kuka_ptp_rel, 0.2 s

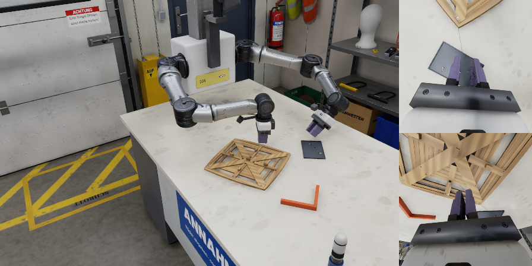R joints 78 18 -81 85 -101 95 7, 560 -39 118, 0 0 -100, -85 52 0, 6. L joints 80 40 -91 68 127 -74 -90, 606 216 92, -18 -63 -76, -95 31 -3, 22. Torso joints 242. Base. Camera 1524 -851 896, -77 40 -51, 49 87 -6

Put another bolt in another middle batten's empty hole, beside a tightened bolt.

R: PTP_REL {A1 -0.99, A2 5.32, A3 0.19, A4 2.09, A5 -0.22, A6 -1.02, A7 -1.60}
R: GRIP(0.2)
L: PTP_REL {A1 5.11, A2 -2.89, A3 -6.35, A4 0.83, A5 -10.78, A6 1.68, A7 5.31}
